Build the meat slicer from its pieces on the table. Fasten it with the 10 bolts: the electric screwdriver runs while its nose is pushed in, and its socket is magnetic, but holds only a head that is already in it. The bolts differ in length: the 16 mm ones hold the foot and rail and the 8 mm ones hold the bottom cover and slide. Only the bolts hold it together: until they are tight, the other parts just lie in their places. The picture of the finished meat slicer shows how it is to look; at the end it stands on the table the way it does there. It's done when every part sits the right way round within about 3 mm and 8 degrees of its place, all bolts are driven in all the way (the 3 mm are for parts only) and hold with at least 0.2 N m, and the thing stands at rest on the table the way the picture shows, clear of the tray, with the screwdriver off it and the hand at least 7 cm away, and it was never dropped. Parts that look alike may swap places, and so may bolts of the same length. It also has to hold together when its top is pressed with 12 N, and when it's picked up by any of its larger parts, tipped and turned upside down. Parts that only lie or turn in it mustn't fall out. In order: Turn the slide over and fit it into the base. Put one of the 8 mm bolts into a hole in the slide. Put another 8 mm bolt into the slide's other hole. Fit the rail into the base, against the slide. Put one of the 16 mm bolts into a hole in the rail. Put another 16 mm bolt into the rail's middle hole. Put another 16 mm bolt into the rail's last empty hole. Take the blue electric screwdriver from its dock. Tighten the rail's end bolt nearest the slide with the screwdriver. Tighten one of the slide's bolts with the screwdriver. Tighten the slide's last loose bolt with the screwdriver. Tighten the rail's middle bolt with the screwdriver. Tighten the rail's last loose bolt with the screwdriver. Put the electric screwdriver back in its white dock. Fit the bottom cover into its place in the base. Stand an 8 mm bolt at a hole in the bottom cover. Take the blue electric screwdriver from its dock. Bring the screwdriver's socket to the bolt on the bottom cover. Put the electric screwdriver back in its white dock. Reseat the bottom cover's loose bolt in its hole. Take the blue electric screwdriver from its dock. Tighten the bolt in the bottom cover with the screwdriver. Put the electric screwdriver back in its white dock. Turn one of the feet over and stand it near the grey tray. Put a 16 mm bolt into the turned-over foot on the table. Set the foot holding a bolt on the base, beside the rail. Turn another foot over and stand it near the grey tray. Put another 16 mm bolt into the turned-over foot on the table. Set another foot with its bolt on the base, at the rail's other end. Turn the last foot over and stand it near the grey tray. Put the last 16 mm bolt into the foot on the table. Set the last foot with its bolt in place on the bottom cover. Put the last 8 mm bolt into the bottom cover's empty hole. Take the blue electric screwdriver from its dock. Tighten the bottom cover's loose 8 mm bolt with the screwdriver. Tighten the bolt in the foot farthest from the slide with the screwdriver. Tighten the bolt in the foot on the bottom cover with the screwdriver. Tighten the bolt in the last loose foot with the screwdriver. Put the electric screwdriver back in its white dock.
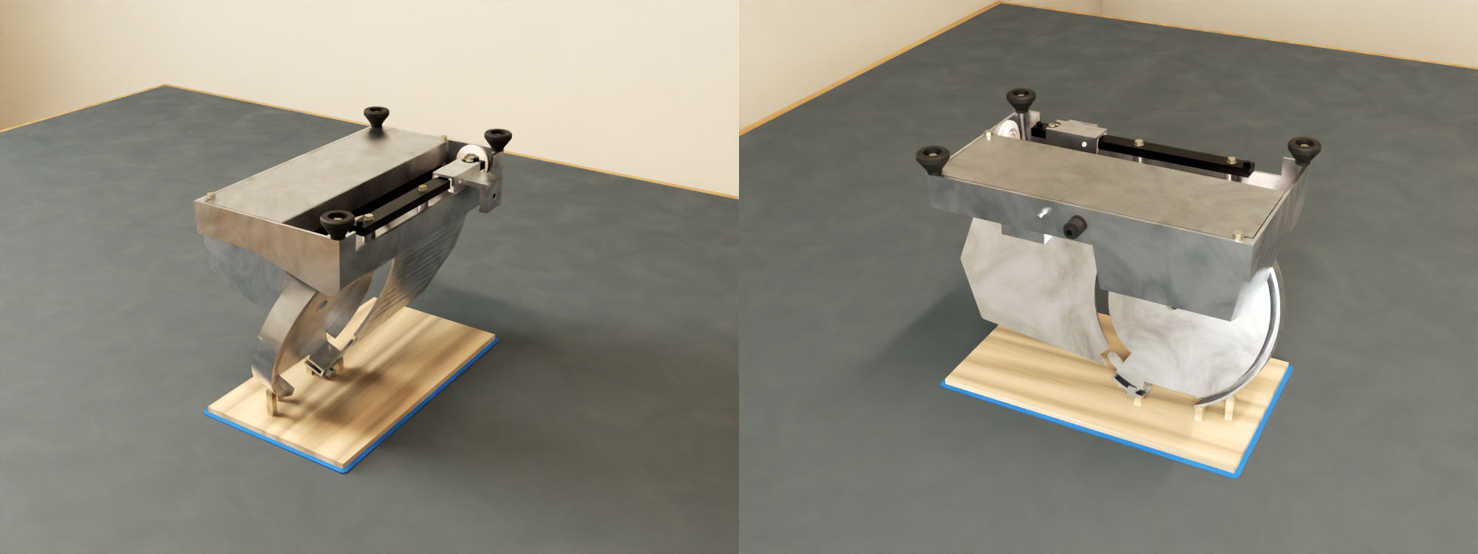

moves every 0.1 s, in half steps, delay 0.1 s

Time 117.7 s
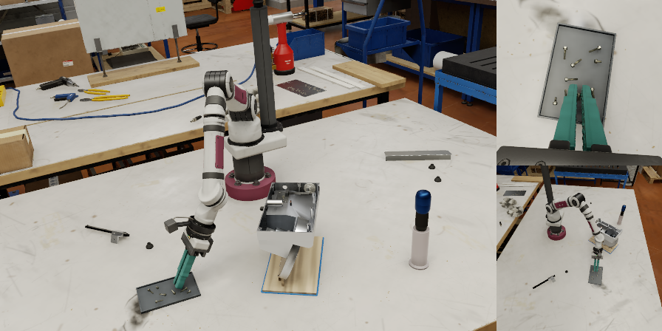C526 R437700493455587480458499591006

R500472512498514499500
R499480518501522498500
R499490522499530497500
R501498528499534497500
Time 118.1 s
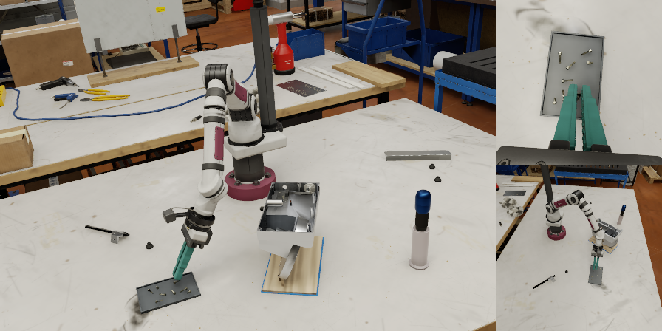C526 R437695496454588485471501596006

R501500530499536497500
R503500531499536497500
R506500531499536497500
R509500530501536498500
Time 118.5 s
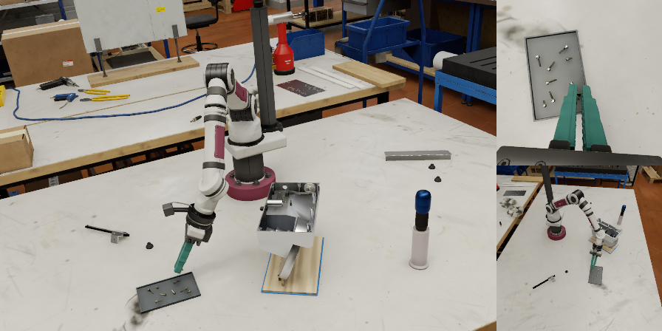C526 R437695502454588496497503600006

R510502531501536498500
R512502532501536498500
R514500533501538498500
R515498531501536498500
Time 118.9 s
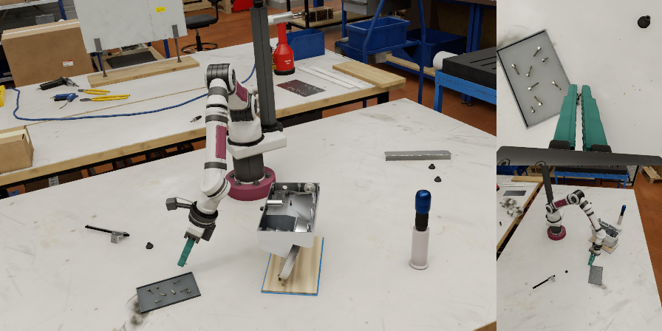C526 R440695509455589508524503597006

R517498532501536498500
R519498531503536499500
R522498530503536499500
R525498530503536499500
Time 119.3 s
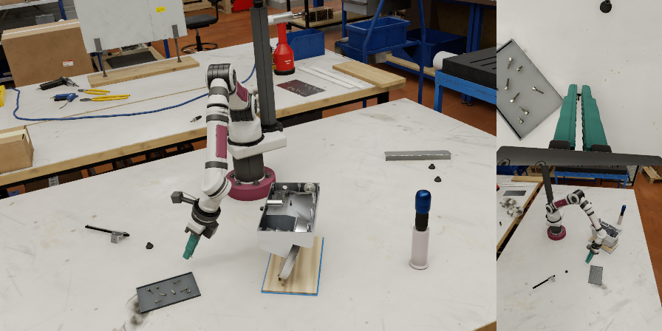C526 R443694515459589519546502589006

R526496531504536500500
R527496529504536500500
R527496529504536500500
R527500526504534500500
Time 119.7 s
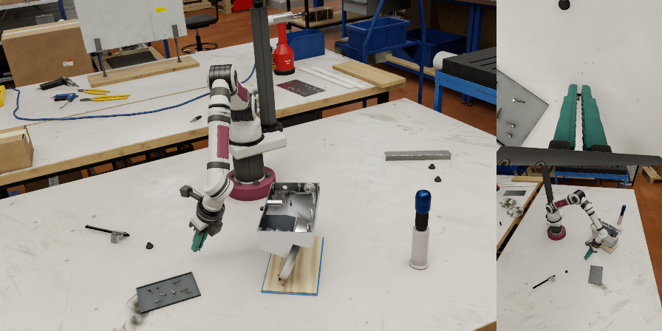C526 R448694521466589531569501573006

R524506522504530500500
R518518517504522502500
R512528511502514501500
R506532506501506498500
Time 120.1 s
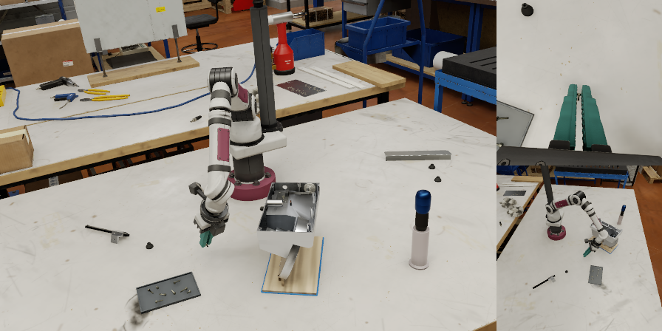C526 R453695526472587540583500556006

R502530501
R500524500
R500516500
R500508500
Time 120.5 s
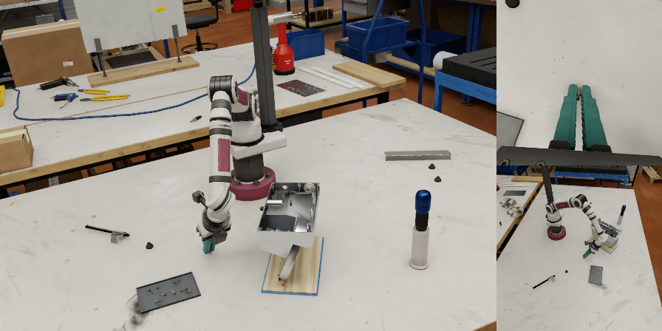C526 R454701527474587542584499554006

R500504500
R500502500
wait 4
R500502500500500500520
hold
hold
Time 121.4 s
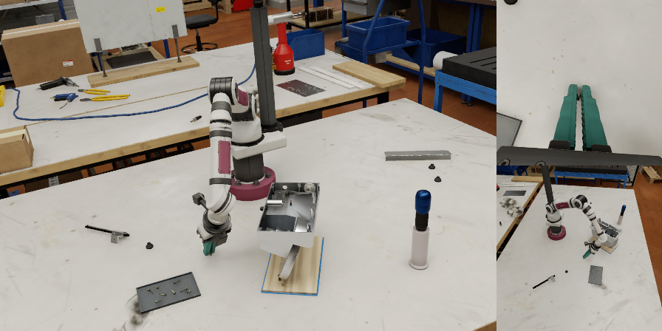C526 R454703527474587542584500554006

hold
hold
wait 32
R498500499
R498496499
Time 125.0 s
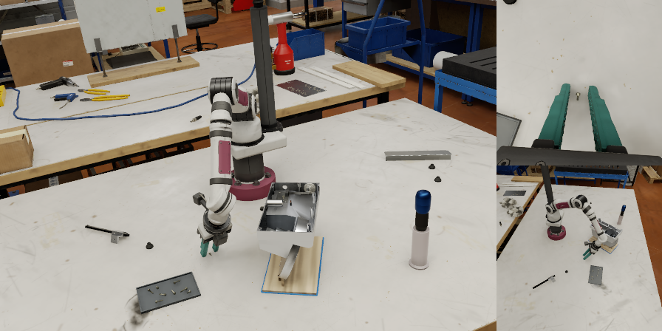C526 R454702527474587542584499554026

R498488499
R496478495498498499500
R489472491496494500500
R480474487496486500500
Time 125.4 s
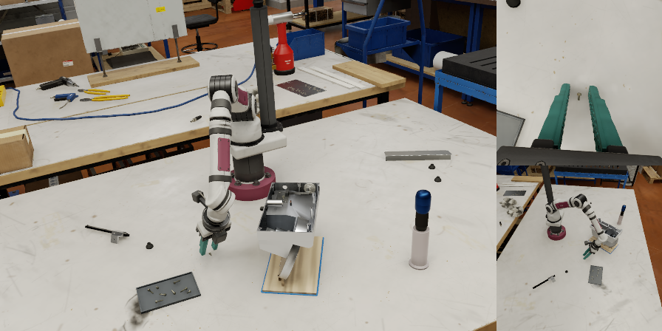C526 R453699526474588540584500555026

R467478482495478497500
R454484479490472497500
R447488475488468498500
R446490474489466499500
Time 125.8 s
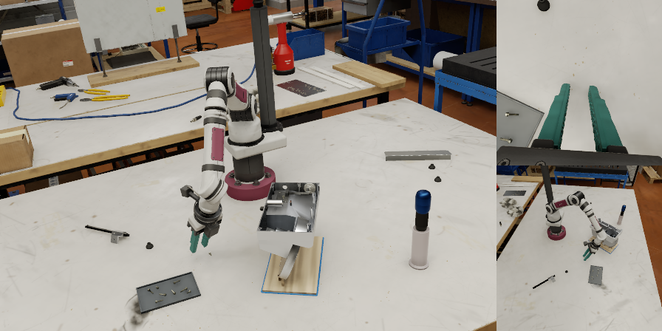C526 R445695522470590530573502568026

R447490475489464499500
R447490475489464499500
R449490476491464500500
R453490478492464502500
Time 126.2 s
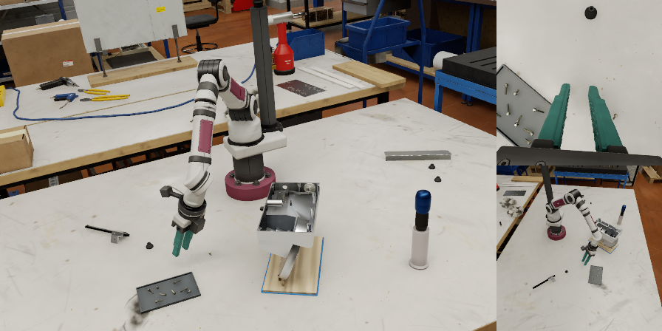C526 R434693517466593515553506585026

R456488480492462502500
R458488481492462502500
R459488484493464505500
R463490484493464505500
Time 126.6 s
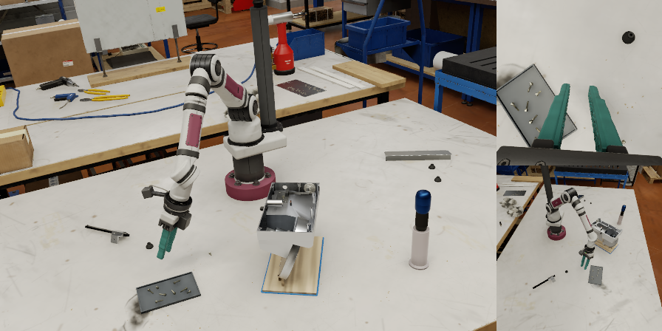C526 R425690513463593499527512596026

R468490484495464504500
R468490487495464504500
R472490489494464506500
R474490490494464506500
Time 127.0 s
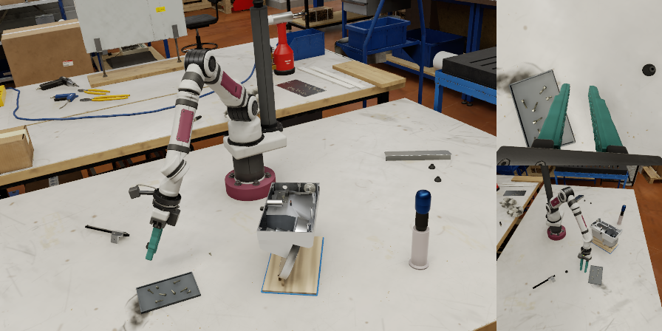C526 R419689510462592487503515599026

R477490492496464507500
R479492493496464507500
R482494495496464507500
R486494497496464507500
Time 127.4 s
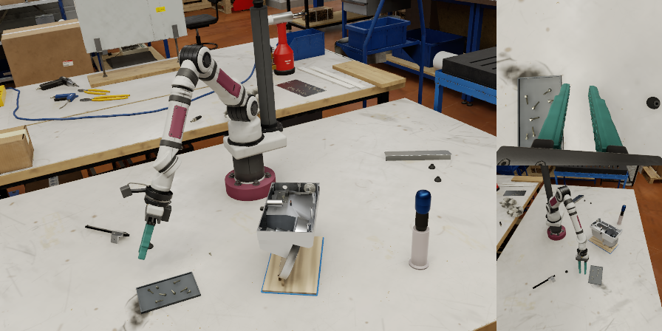C526 R413687508464589472472518594026

R490496497497464505500
R492498498499464506500
R496498500498464508500
R498498504496464507500
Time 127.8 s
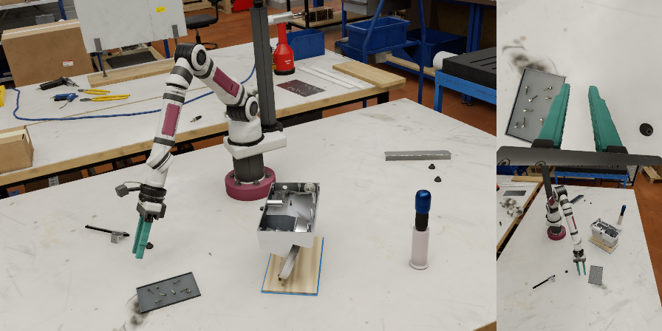C526 R411686508468587463450518585026

R502500505496464507500
R506504506496464507500
R510504508496464507500
R513506509496464507500
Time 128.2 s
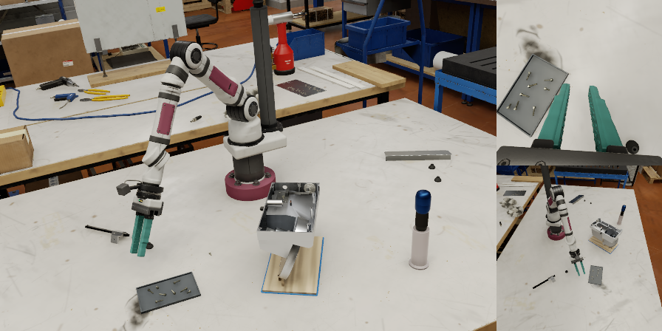C526 R412686509475584452428516567026

R517506511494464506500
R520508513495464504500
R523508513495464504500
R526508515494464503500
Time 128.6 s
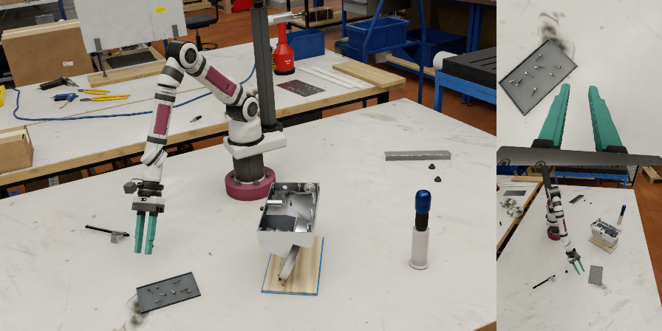C526 R416688512487581443410514541026

R527508517491466504500
R531510519491464504500
R535510519489464503500
R538510519489466503500
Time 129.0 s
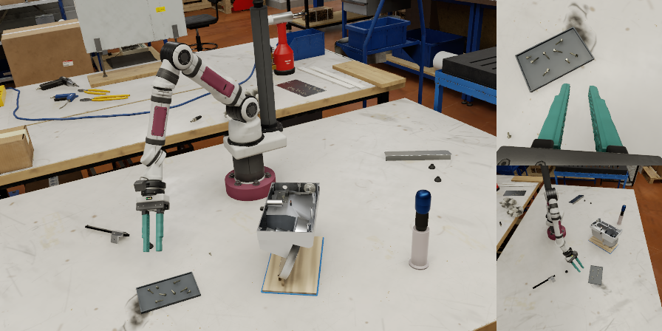C526 R421689515499577437403513518026

R541508521487466502500
R544508524486466501500
R544506524484466500500
R546506523484466500500
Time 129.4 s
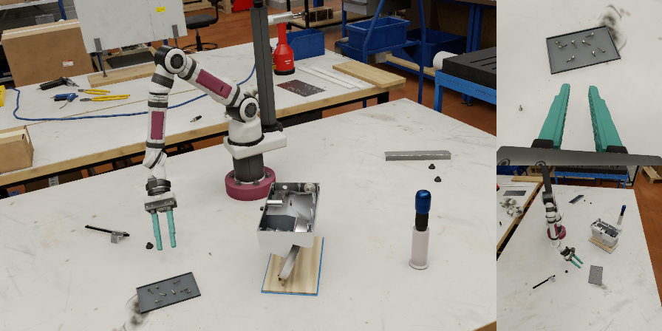C526 R430691520514571431401511492026

R547504526482468499500
R549502527479470497500
R547498526476470498500
R547496526476472498500
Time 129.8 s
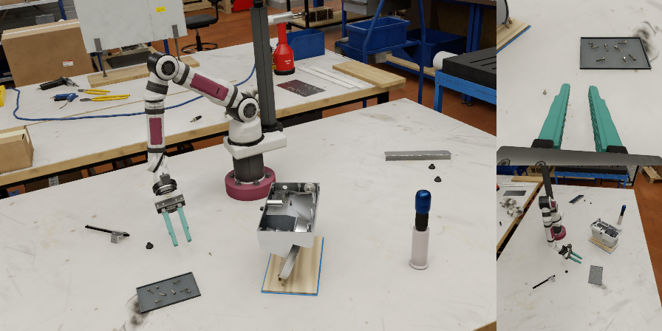C526 R440691526531561427406508467026

R546498525476476498500
R541504521479480497500
R533514511483484498500
R525524500488490498500
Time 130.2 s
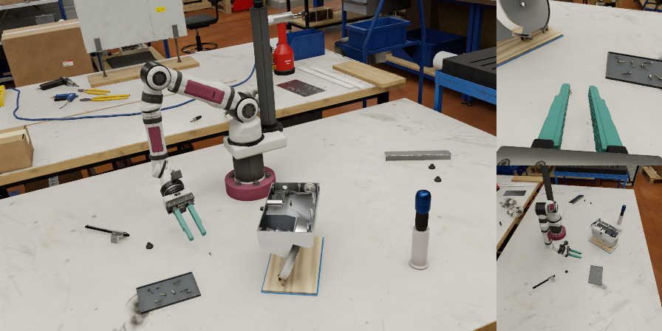C526 R449691531545547424413502450026

R518526496494494499500
R510522494
R506516494500500500500
hold
